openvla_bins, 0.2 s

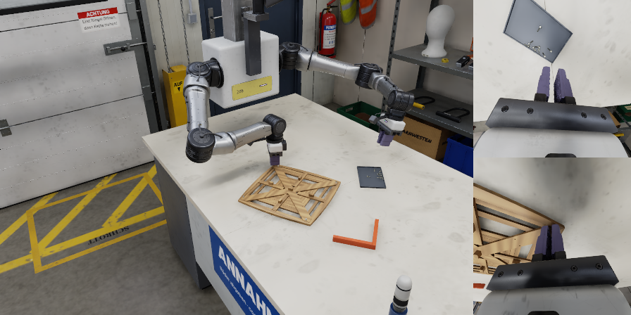R 161 17 1648, 6 86 51, -5 -51 86, 5. L 581 -62 1542, -19 87 45, -23 -49 84, 12. Base. Camera 896, -6 -86 -51

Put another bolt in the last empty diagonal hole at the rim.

128 128 129 128 128 128 0 128 128 128 128 128 128 32 128 128 128
